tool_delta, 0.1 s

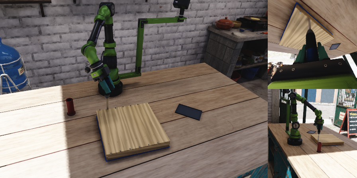R -101 561 855, 47 86 -20, 38 0 92, 36. Camera 751, 3 55 84, 100 -5 0

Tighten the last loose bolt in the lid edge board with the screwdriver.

R495500491500501500464
